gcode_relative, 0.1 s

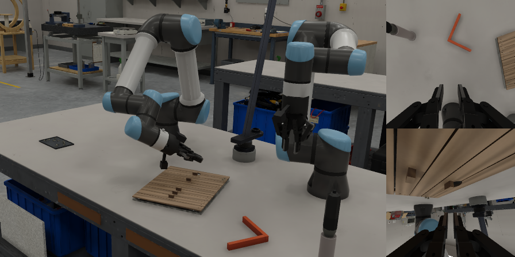R 325 1 93, -76 42 -50, -52 -85 8, 10. L 399 432 270, 1 1 -100, 0 -100 -1, 28. Camera 1555 1042 698, -72 -62 -29, -66 75 3

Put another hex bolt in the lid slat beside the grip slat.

T1 G91 G1 X2.9 Y-22.2 Z0.9 A-1.7 B-0.3 C-2.5 S10.1
